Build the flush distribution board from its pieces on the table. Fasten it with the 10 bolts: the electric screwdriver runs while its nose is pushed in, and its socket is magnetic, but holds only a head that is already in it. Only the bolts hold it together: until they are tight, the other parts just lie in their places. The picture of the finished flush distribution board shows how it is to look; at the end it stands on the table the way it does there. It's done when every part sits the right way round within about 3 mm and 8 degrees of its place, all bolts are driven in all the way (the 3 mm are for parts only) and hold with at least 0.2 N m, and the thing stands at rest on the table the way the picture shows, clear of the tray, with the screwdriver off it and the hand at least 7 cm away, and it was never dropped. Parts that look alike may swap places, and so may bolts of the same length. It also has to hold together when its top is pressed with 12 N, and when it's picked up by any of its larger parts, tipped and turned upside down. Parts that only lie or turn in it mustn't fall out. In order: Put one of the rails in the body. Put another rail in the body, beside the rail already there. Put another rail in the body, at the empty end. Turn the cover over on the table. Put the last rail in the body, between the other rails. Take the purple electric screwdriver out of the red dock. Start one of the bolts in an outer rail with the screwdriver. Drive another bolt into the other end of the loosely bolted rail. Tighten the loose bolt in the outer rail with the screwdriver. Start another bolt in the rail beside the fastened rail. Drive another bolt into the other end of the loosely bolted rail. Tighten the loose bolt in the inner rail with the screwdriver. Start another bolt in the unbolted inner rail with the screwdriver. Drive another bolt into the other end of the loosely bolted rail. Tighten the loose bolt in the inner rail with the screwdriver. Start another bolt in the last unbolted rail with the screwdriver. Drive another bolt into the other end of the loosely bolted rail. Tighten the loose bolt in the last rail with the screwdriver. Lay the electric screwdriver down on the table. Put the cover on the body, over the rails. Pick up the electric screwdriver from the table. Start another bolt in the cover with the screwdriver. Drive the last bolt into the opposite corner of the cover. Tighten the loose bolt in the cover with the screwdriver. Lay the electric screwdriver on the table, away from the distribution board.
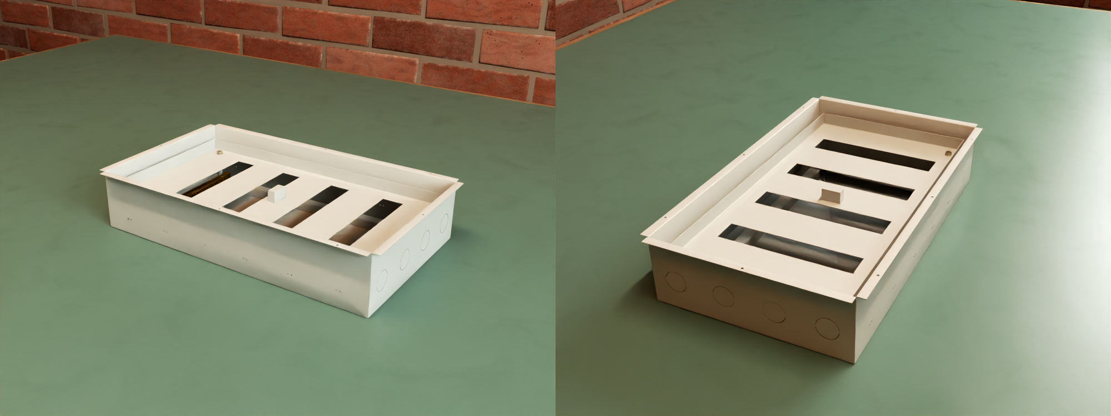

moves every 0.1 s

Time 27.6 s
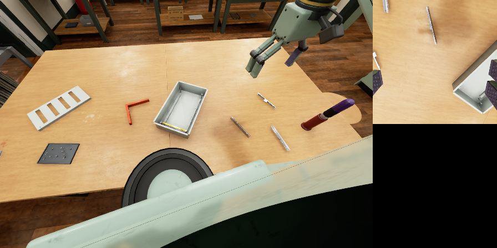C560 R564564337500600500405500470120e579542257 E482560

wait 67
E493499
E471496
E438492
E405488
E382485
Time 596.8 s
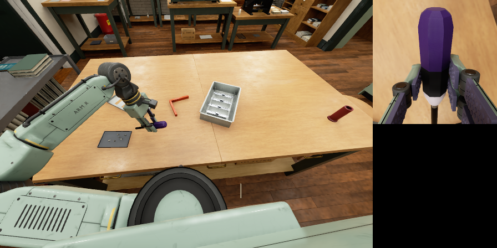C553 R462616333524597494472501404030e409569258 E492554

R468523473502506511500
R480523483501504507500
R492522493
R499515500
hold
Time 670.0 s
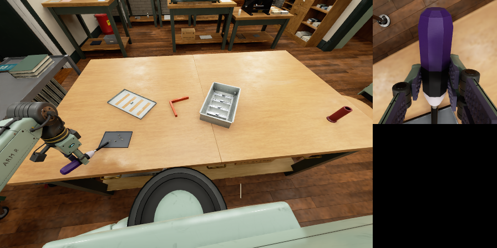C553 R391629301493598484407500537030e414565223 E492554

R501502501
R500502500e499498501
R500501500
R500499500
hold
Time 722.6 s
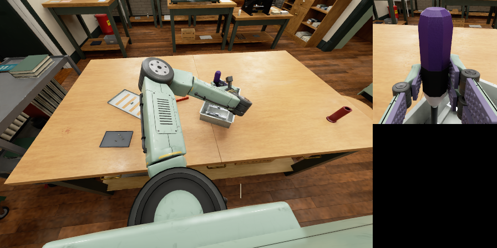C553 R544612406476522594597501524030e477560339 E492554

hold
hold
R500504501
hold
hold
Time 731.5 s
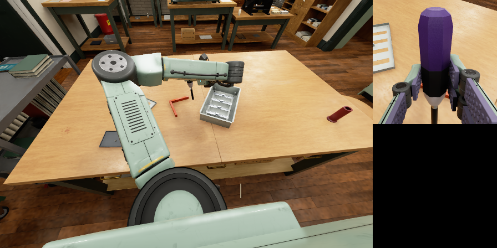C553 R502595393440551561571500570030e455549327 E492554

R437508474492479491500e466488472
R436511471493479490500e465490468
R438510472494480490500
R438510469494480490500e461504463
R439510467495481490500
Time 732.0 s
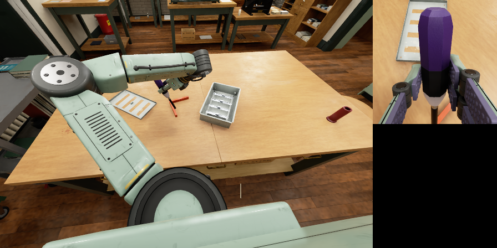C553 R469600378434569530542500591030e435547310 E492554

R440510464496481490500e467498455
R441511462497480489500e471493450
R441510462498480489500
R439512461498480488500e472510446
R443512462499481488500
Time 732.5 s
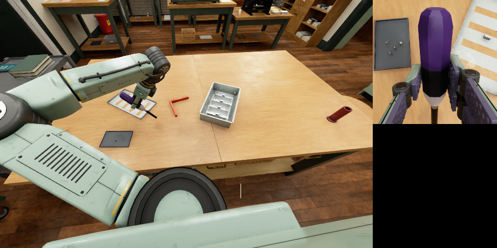C553 R438606358444583505507499600030e419548283 E492554

R444512460500480488500
R447512459501481489500e484515447
R447513457501480489500e491505446
R449513454502481489500e497498445
R451512452503481489500
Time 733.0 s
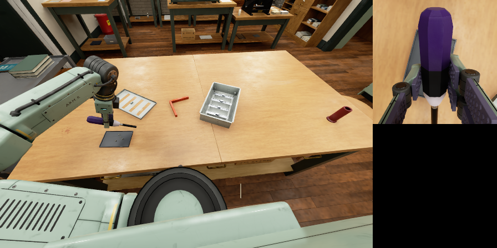C553 R409614336465593489472500596030e411554254 E492554

R453511451504481490500e500512446
R454513453505481490500
R463516461504484492500
R475520472503488495500e503515475
R487522485502493498500
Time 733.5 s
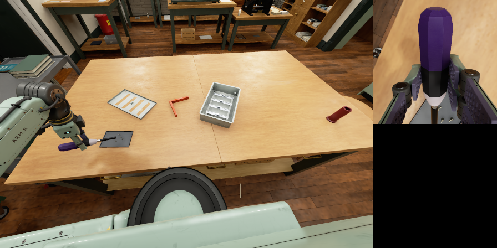C553 R389622314484598489444500583030e412562232 E492554

R497519495
R501511500
hold
hold
hold
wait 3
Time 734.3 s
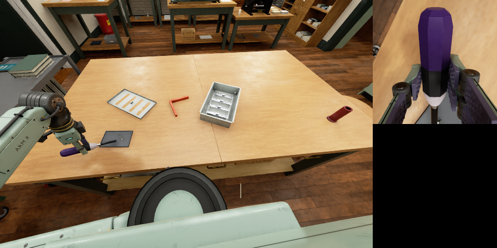C553 R388627313484598490443500582030e412565230 E492554

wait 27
R502500501
R504500502
R505500502
R505500502
R504501503
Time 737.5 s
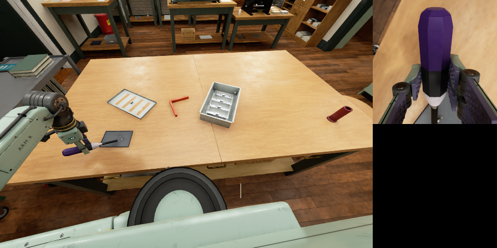C553 R390628314484598490443500582030e412565231 E492554

R504502504
R504501503
R504501502
R503501502
R502502501
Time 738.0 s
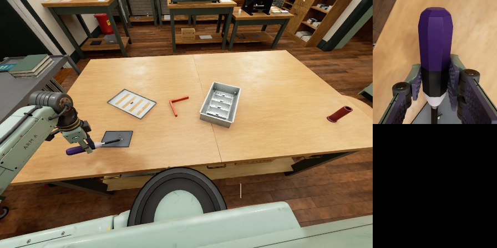C553 R391629315484598490443500582030e411566232 E492554

R501502501
hold
R500499500
hold
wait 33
R502499501
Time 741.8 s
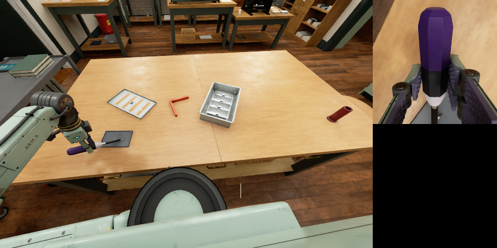C553 R392630315484598490443500582030e411566232 E492554

R504499503
R506499504
R507500505
R509500505500499500500
R512500504499497500500
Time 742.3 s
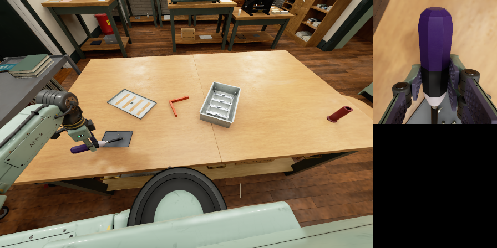C553 R395630318485598490442500582030e411566234 E492554

R515500504499496500500
R516500504500495500500
R515500504500496500500
R512499504499497500500
R510498500499494500500
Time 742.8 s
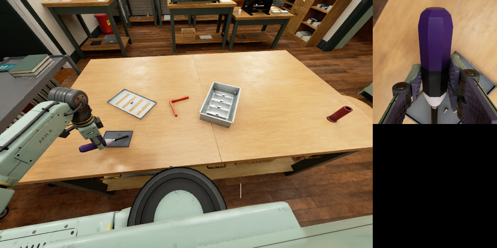C553 R402630320486598488436500577030e410567237 E492554

R510498495500489501500e501495499
R512499491500485501500
R514499490500484500500
R514499492500484499500
R513499493500485499500
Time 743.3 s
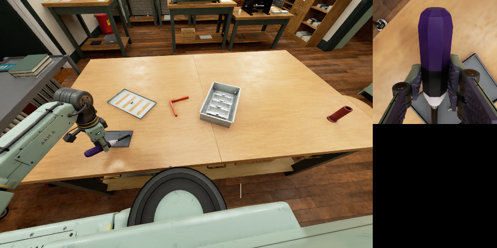C553 R409629316489598485419500559030e411566235 E492554

R514499494500485500500
R515499495500486500500e501496499
R512499497499488500500
R508499500499492500500
R504500504500496499500
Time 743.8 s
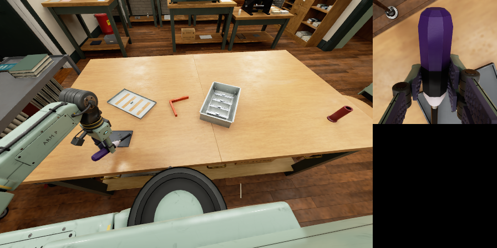C553 R415629314492598482408500539030e411565235 E492554

R502500507
R501500506
hold
hold
hold
hold
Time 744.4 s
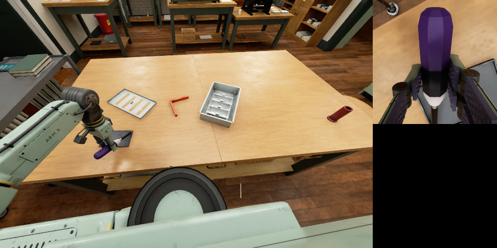C553 R416629316493598483407500537030e411565237 E492554

R500500501
R499500503
R499500504500502500500
R500500504
R502501504
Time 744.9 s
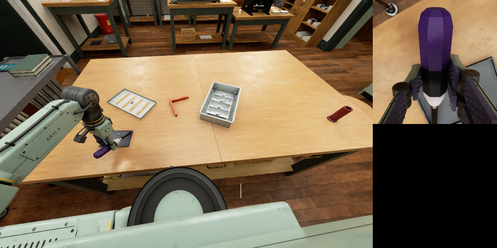C553 R415629317493598483408500539030e410565238 E492554

hold
R502501503
hold
R502501504
hold
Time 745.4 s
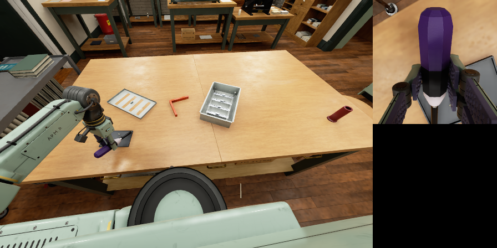C553 R415630317493598483408500539030e410566238 E492554

hold
R502501503
R503501504500500500500
R503500504500499500500
R503500503
hold
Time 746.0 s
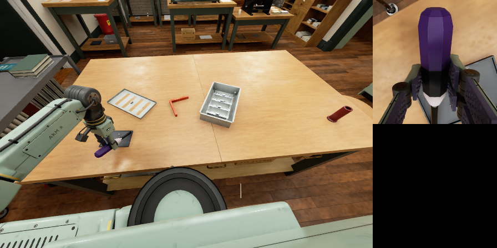C553 R416629318493598482407500538030e410565239 E492554

R503501503501499499500
hold
hold
hold
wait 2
R502500502
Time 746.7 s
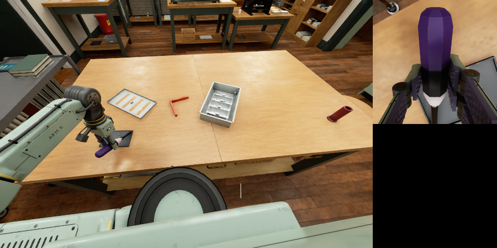C553 R416629318493598482407500536030e410566239 E492554

R501498500500501500500
R499496497500502500500
R497494493
R495493488501501499500
R492493485e504495483
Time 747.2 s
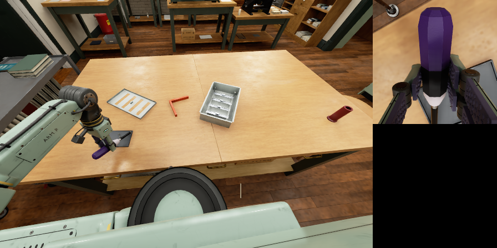C553 R415628314493598482407500538030e411565235 E492554

R492494488
R495496494
hold
hold
hold
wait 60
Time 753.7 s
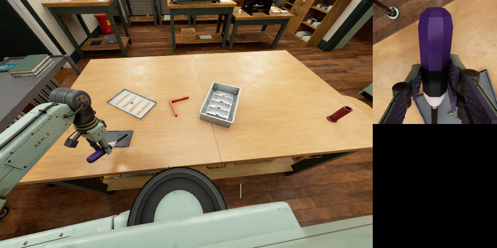C553 R413627311493598483407500538030e412564232 E492554

R496500503500504500500
R490501507500510500500
R487502509500513500500
R488502509500512501500
R492500506500508501500
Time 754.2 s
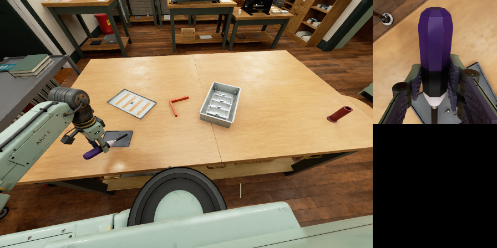C553 R408628314491598484414500552030e411565234 E492554

hold
R499499500501501500500
hold
hold
R501499501
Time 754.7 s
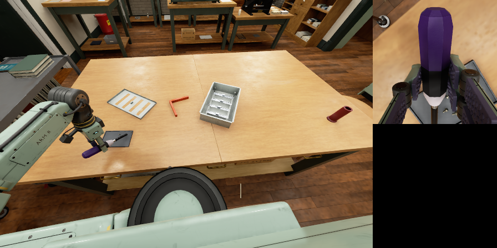C553 R407628315490598485416500555030e411566234 E492554

R502500502
R504501503
R504502504
R503502504
R502502503
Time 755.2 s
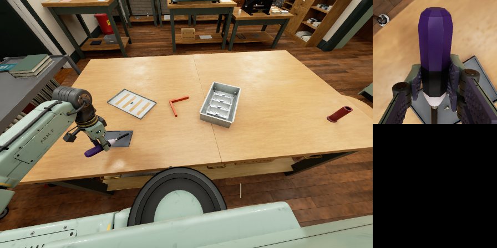C553 R408629317490598485416500555030e411566236 E492554

R501501503
R501501502
R501501502e500497503
R501502501
hold
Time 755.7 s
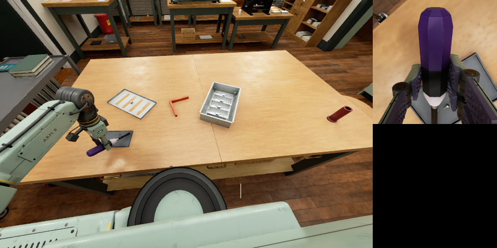C553 R409630318490598485416500555030e410566237 E492554

R500499500
R500498500
hold
hold
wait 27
R501499502
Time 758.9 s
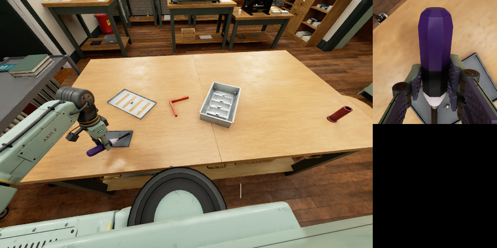C553 R409630318490598485416500555030e410566237 E492554

R502500503
R503500504
R502499503
R501499501499500500500
hold
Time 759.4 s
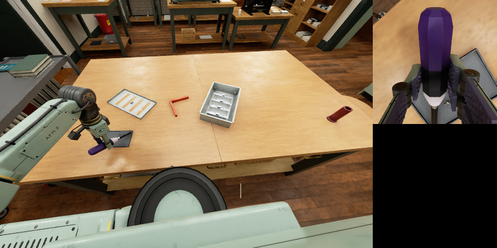C553 R410630319490598484416500555030e410566239 E492554

hold
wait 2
R501500501
R502500502
R503500502
R503501503
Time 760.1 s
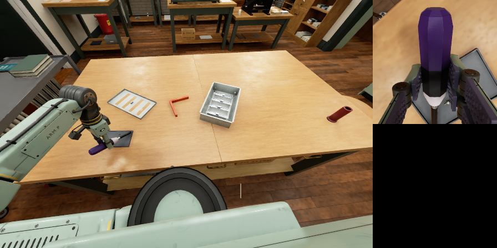C553 R410630319490598484416500554030e410566239 E492554

hold
R502501503
R502501503
hold
R502502503
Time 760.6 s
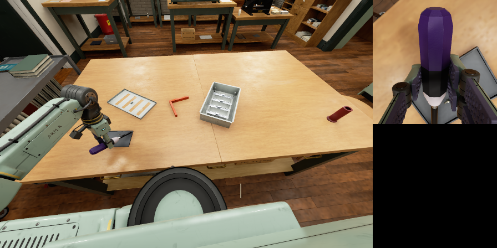C553 R411630320490598484416500554030e410566240 E492554

hold
R502501502
hold
R503501503
hold
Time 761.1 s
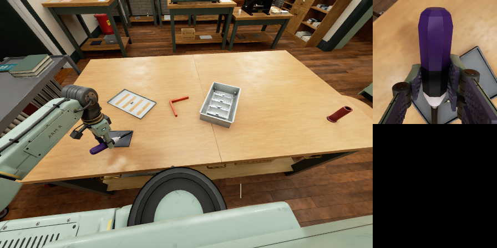C553 R411630320490598484416500554030e410566240 E492554

hold
hold
hold
hold
hold
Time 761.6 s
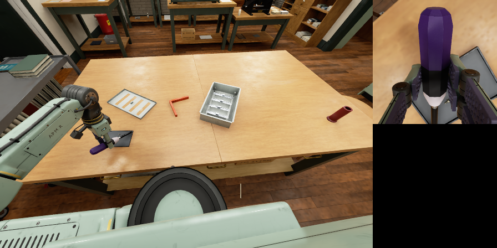C553 R411630320490598484416500554030e410566240 E492554

hold
hold
hold
R501499502
R499496500
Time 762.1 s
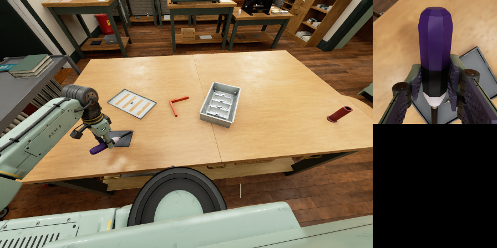C553 R411630320490598484416500554030e410566240 E492554

R496494495
R493493490
R491493485
R492494486
R495496491
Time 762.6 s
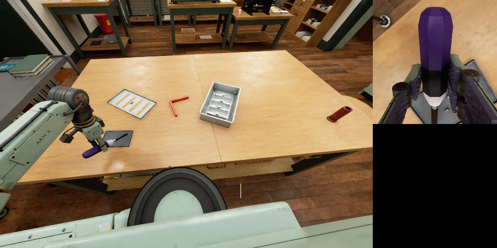C553 R407627314490598484416500554030e411566234 E492554

hold
hold
R500499500
hold
hold
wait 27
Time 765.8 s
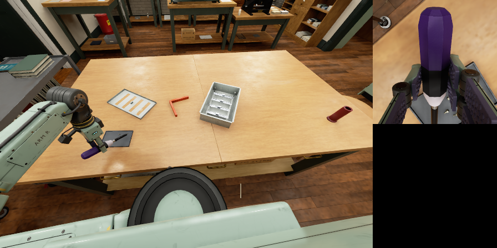C553 R407627314490598484416500555030e411565233 E492554

hold
hold
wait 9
R500498500
R500491500500501500500
R502483504499504501500
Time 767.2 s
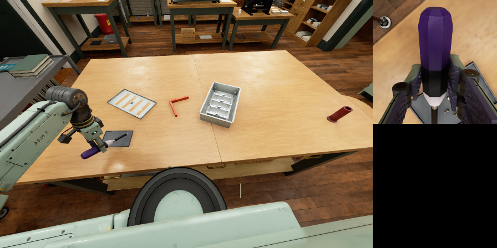C553 R407626314490598484416500555030e411565233 E492554

R512480520496511504500e500472528
R524482539493518506500e501460553
R533483550491523508500
R537483552492524509500e507478571
R541482553493524510500
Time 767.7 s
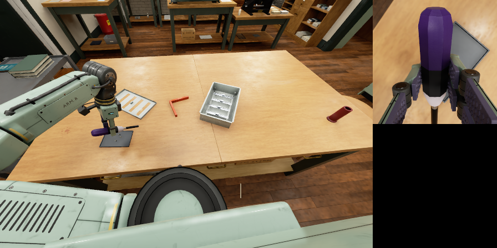C553 R420617333473594478438500579030e413551260 E492554

R543481554494524510500e519483569
R547481556495525511500
R548483554496525511500
R551483553497526512500e535487561
R552485550498525512500
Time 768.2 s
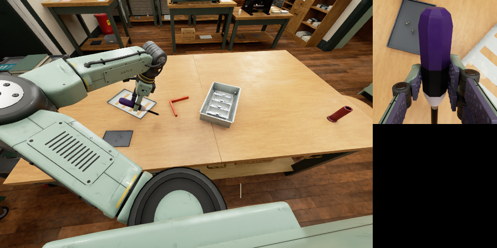C553 R444607362446583488479501598030e426543295 E492554

R555485548500525512500
R556487546501525512500e542493544
R559488544502525512500
R561488543503525512500
R563489541504526512500
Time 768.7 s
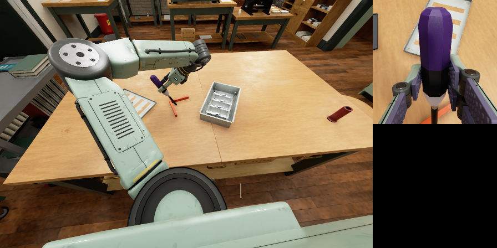C553 R474601386430569517523500597030e449540319 E492554

R562489538505526511500
R562489535506525511500
R563489533507525511500e540496518
R563490530507525510500
R564489527508526509500
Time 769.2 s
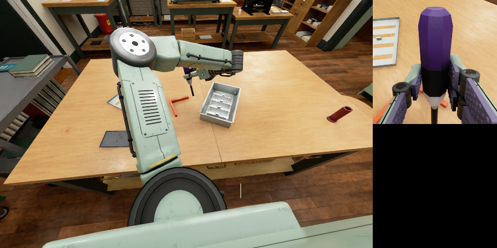C553 R508596404434551555564501577030e471540331 E492554

R559491523509525508500e521509510
R557492522510526507500e513516510
R555493521511526506500e507520510
R554494520512525506500e506519509
R545499516510522504500
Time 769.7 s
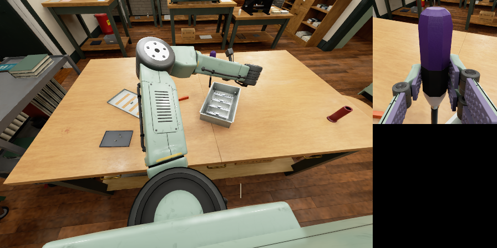C553 R539591416461530587591500541030e480547336 E492554

R535506513508518503500
R522517508506512501500
R509527504503506500500
R500528502501503500500
R498522501
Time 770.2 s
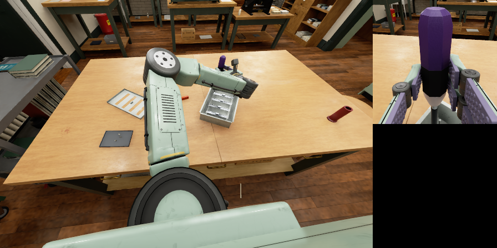C553 R550600420477521595597500523030e482554339 E492554

R498512500
hold
hold
hold
hold
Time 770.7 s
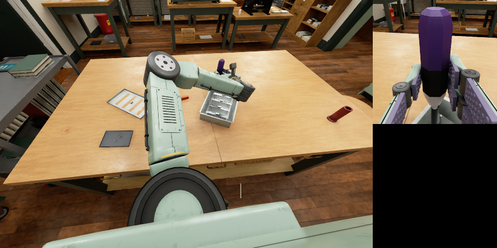C553 R549603420478521595597500523030e482556339 E492554

hold
hold
hold
hold
hold
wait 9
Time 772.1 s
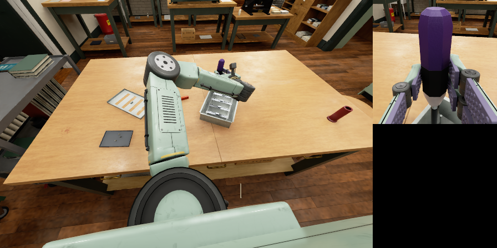C553 R549603420478521595597500523030e482556339 E492554

hold
hold
R500501500
R501505499
R501508499
R501508499
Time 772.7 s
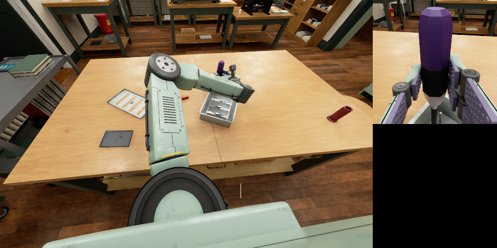C553 R549606420478521595597500523030e482557340 E492554

R500506500
R500504500
R500502500
R500501499
hold
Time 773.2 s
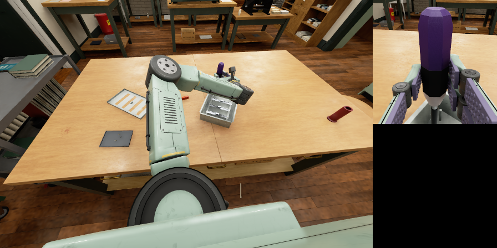C553 R550608420478521595597500523030e483559340 E492554

hold
R500499500
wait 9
R499500499
R499501499
hold
R500502500e503498500
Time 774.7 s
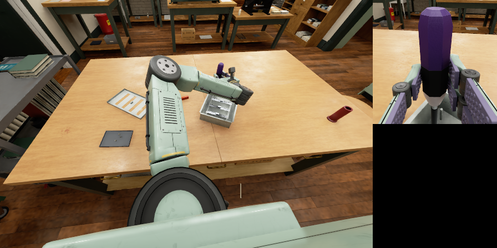C553 R549608419478521595597500523030e483559340 E492554

hold
R501501500
R500501500
R500502500
R499502500
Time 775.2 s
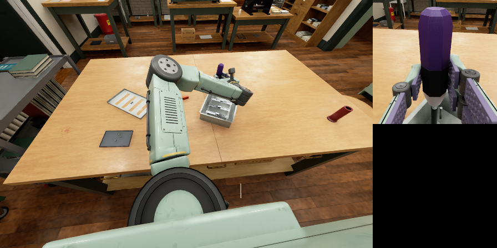C553 R549609420478521595597500523030e483559340 E492554

hold
R500500500
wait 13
R501501501
R500501501
R499501501
